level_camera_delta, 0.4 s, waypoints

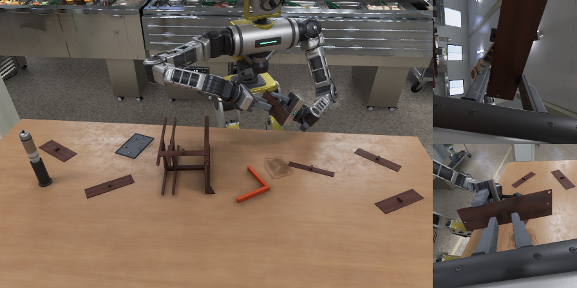R 156 608 1008, 82 50 28, 32 1 -95, 24. L 181 630 1062, -82 -50 -27, 47 -87 16, 48. Base. Camera 888, -1 61 79, 100 1 0

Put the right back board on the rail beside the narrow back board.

R519510508500501499500 L500500500500500500490 B500500500
